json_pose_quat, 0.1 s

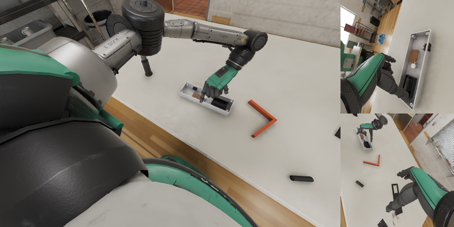R 404 -408 316, 0 0 -100, 76 65 0, 96, tips 15 -12 123, 21 102 125, 4 106 125, -13 106 121, -28 105 102. L 467 91 72, -11 -23 -97, 79 -61 6, 72, tips 15 12 123, 16 -106 124, 6 -44 74, -10 -40 66, -22 -39 59. Base. Head 35 54. Camera 122 42 493, 35 34 -87, 57 -82 -9
{"right": {"position": [0.404, -0.408, 0.316], "rotation": [0.002, -0.418, -0.908, -0.002], "gripper": 0.096, "thumb": [0.015, -0.012, 0.123], "index": [0.021, 0.102, 0.125], "middle": [0.004, 0.106, 0.125], "ring": [-0.013, 0.106, 0.121], "little": [-0.028, 0.105, 0.102]}, "left": {"position": [0.467, 0.091, 0.072], "rotation": [0.081, 0.893, 0.432, -0.102], "gripper": 0.072, "thumb": [0.015, 0.012, 0.123], "index": [0.016, -0.106, 0.124], "middle": [0.006, -0.044, 0.074], "ring": [-0.010, -0.040, 0.066], "little": [-0.022, -0.039, 0.059]}, "base": [0.000, 0.000, 0.000], "head": [0.617, 0.943]}

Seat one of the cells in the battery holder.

{"right": {"position": [0.404, -0.408, 0.317], "rotation": [0.002, -0.418, -0.908, -0.001], "index": [0.021, 0.105, 0.125], "middle": [0.004, 0.107, 0.125], "ring": [-0.013, 0.107, 0.121]}, "left": {"position": [0.455, 0.099, 0.062], "rotation": [0.079, 0.915, 0.379, -0.114], "middle": [0.006, -0.043, 0.074], "ring": [-0.010, -0.040, 0.065], "little": [-0.021, -0.038, 0.059]}, "head": [0.615, 0.943]}
